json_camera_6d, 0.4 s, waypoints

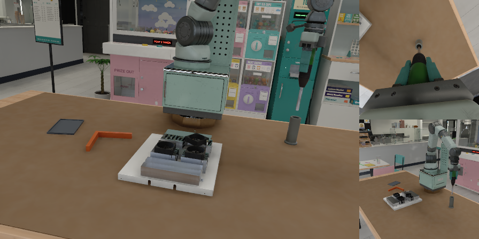R 449 -183 1034, -7 94 33, 64 -22 74, 37. Camera 428, 7 -94 -33
{"arm": {"position": [0.449, -0.183, 1.034], "rotation": [-0.764, -0.264, 0.588, 0.641, -0.215, 0.736], "gripper": 0.037}}

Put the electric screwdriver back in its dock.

{"arm": {"position": [0.448, -0.178, 1.036], "rotation": [-0.763, -0.265, 0.589, 0.643, -0.216, 0.735], "gripper": 0.027}}
